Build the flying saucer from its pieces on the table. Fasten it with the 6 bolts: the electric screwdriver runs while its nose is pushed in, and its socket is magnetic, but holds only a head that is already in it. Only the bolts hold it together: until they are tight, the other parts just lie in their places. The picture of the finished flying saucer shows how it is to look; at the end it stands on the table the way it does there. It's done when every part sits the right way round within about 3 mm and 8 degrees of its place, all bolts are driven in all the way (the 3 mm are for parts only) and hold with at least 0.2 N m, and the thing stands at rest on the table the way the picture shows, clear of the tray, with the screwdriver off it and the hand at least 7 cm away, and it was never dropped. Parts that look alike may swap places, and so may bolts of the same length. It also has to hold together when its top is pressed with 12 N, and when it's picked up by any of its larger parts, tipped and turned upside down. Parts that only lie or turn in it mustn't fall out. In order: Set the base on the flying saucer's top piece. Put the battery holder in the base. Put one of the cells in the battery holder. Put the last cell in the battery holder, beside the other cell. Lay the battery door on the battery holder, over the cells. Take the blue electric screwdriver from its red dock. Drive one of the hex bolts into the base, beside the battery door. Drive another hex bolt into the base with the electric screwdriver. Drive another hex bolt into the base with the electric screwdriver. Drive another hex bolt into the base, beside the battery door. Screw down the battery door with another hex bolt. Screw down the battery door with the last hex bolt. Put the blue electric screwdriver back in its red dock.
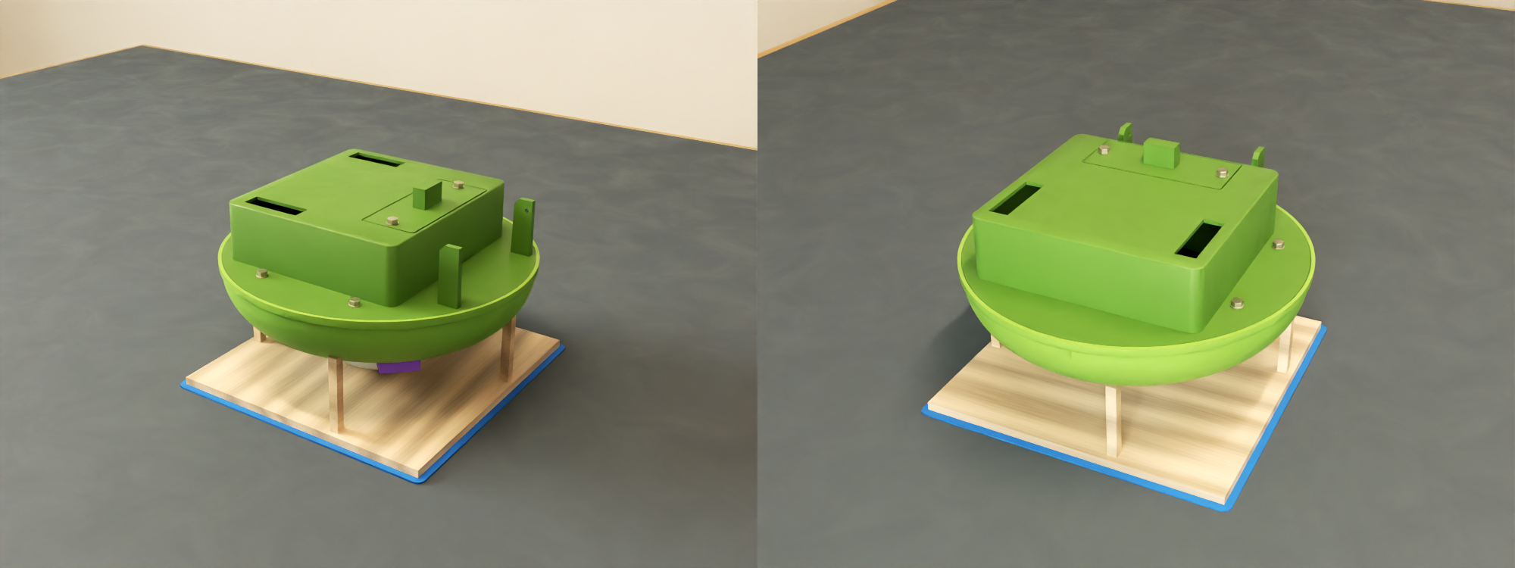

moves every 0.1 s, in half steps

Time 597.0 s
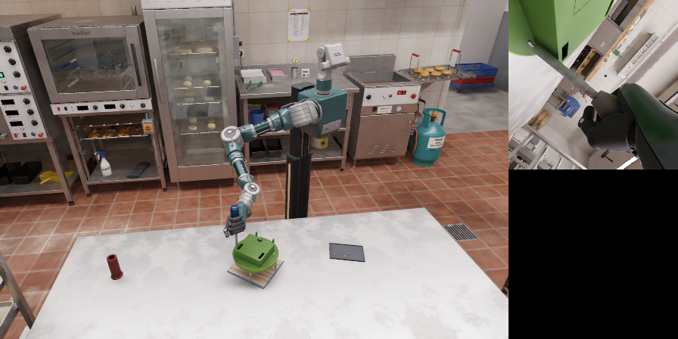C530 R459716505415511449552515416000t535563603i520536570m505534570r491530565l478529564e466672623

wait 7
Rl501510484
Ri502509485
R504500502
R504496502
hold
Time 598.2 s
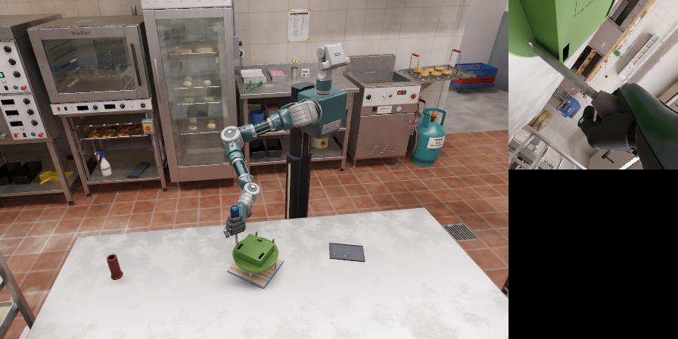C530 R459716505415511449552516416000t536563603i520536570m505534570r491530565l479529564e466671623

R500494500l500510484
R500496500500502500500
R502498499i501509485
R503498500
R504498505500500500500
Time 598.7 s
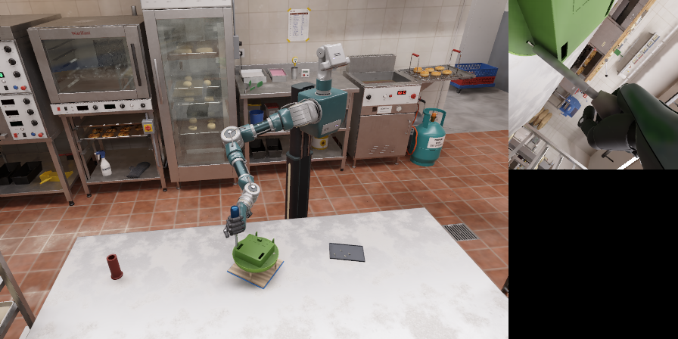C530 R459716505414511450552516416000t536563603i520536570m505534570r491530565l479529564e466671622

R504498507
R504500507
R501500504
R498498501i500510485r499513488
hold
